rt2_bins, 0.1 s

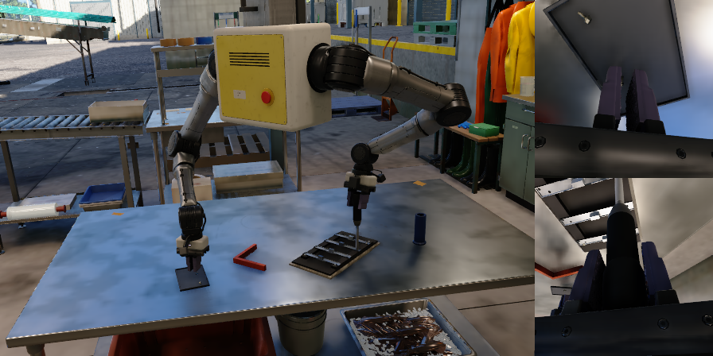R 281 -103 198, -27 0 -96, 0 -100 0, 34. L -175 233 41, -5 -2 -100, -44 90 0, 10. Base. Camera -1060 -1007 819, 68 67 -31, 69 -72 -5

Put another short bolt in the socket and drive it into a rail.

0 129 134 129 118 129 132 254 128 128 128 128 128 128 228 128 128 128
